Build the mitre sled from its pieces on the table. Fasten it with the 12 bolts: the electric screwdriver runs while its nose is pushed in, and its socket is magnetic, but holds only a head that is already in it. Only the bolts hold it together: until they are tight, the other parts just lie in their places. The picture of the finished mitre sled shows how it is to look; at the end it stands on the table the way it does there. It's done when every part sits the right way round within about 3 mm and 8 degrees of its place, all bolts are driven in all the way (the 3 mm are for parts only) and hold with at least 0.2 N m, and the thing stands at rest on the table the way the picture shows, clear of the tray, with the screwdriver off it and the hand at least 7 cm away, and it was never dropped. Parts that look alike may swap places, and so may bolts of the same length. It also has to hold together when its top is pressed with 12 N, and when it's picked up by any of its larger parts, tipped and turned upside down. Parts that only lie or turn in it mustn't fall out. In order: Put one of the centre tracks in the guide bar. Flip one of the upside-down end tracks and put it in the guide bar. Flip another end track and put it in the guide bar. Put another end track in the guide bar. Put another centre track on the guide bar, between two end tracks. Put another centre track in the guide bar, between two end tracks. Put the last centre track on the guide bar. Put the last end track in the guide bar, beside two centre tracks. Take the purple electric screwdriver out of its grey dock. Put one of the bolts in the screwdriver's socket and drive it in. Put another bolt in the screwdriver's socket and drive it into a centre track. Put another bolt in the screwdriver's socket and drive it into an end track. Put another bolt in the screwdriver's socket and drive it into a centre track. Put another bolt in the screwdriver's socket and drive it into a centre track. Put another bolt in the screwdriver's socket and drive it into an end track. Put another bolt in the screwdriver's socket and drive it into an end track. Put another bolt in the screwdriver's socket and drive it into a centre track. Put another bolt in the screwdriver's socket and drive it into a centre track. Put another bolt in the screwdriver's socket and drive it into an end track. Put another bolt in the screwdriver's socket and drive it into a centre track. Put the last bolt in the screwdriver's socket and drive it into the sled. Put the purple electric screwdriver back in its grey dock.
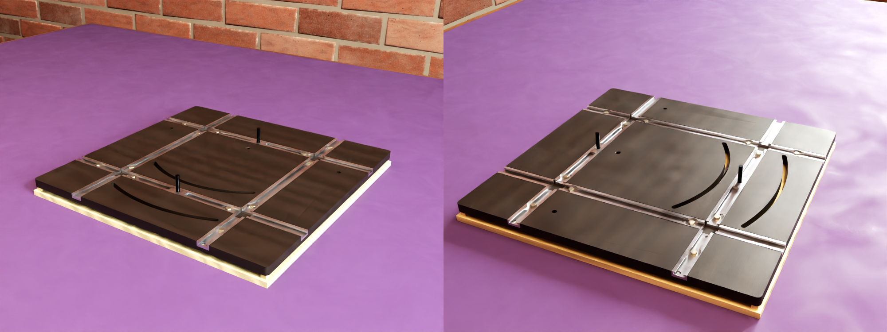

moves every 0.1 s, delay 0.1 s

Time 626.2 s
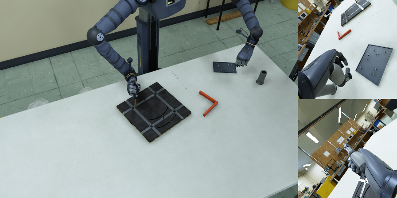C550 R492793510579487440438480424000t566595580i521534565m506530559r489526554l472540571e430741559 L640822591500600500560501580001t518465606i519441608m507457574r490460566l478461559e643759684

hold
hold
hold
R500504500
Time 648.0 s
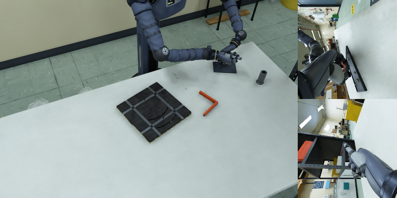C550 R636790584588464530542534416000t566595580i521533565m505530559r489526554l472540572e515776565 L623835606500560420600500500000t517460605i519448607m506456570r490459562l479461556e631773712

R484487484498503502500e485492484 L502491505503494500500m500500502r500501503
R473489480497506504500 L503490500505490500500m500500502l500500502
R464493478495507505500 L504490495508487501500m500500502r500499502
R458495477495508505500e464493482 L505489491509486502500
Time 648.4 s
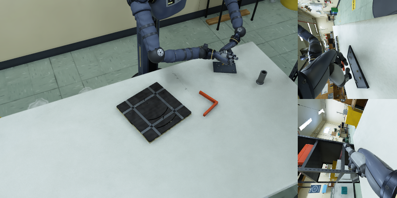C550 R625786576592470524534532411000t566595580i521533565m505530559r489526554l472540572e505773557 L625832606510566426599500513001t517465607i518441608m506456573r490460565l479461559e633769715

R455496477495509505500 L506489491509485502500
R455497477494510505500e463491486 L506490491509485502500m500500501
R455497477494510505500 L506490491510486503500
R454496475495510505500 L507490490510486504500
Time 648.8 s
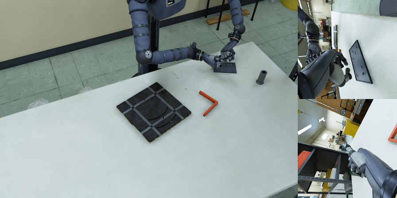C550 R606785565597479513518526405000t566595580i521533565m505530559r489526554l472540572e488769551 L629828603522576439594500535001t517465607i518441608m506456574r490460566l479461559e638763712

R453497474495510504500e461488492 L507491490511486505500
R453498475494510504500 L507492490511487506500
R455498476494510504500 L508493490511487506500
R456499476495509504500e465487498 L508493490511488507500
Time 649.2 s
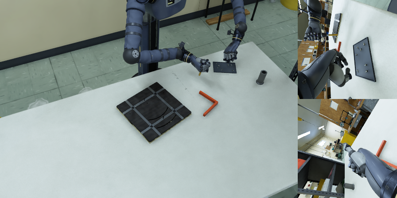C550 R586784554599486500502519402000t566595580i521533565m505530559r489526554l472540572e471764548 L632825599526587457585500553001t517465607i518441608m506456574r490460566l479461559e641760706

R456498476495509503500 L508492490511488508500
R455496476494510503500 L508493490511488508500
R454495476494510503500e467482503 L509493491511489509500
R454495476495510503500 L509494491511490510500
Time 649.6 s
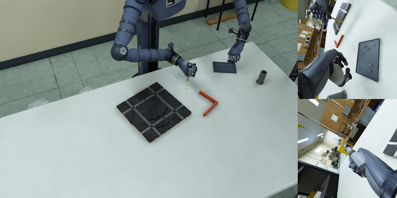C550 R566783542599490487488510401000t566595580i521533565m505530559r489526554l472540572e456757549 L636822595520595477575501567001t517465607i518441608m506456574r490460566l479461559e643760698

R454495476495510503500 L509495491511491510500
R455497476495510502500 L509495491510491510500
R455498476495510502500e475482506 L509495491510491510500
R455497477495510502500 L507499492508493509500
